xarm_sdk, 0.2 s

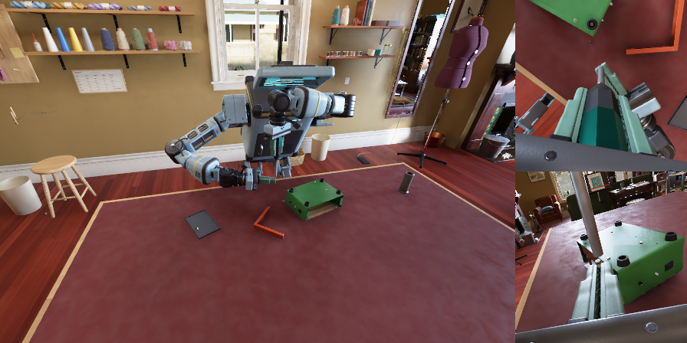R 422 -131 123, 20 98 -9, 98 -20 0, 2. L 427 -122 269, 0 0 -100, 51 -86 -1, 31. Base. Camera 1260 -399 688, -84 20 -51, 23 97 0
right.set_servo_cartesian([422.0, -130.9, 123.3, -177.9, -84.8, 76.3])
right.set_gripper_position(19)
left.set_servo_cartesian([426.5, -121.8, 269.2, -179.6, 0.1, 30.5])
left.set_gripper_position(241)
base.move(0.0, 0.0, 0.0)

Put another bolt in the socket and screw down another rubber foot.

right.set_servo_cartesian([421.9, -130.9, 123.4, -177.9, -84.8, 76.3])
right.set_gripper_position(41)
left.set_servo_cartesian([424.4, -124.0, 263.2, -179.6, 0.1, 42.0])
left.set_gripper_position(118)
base.move(0.0, -0.1, 0.0)
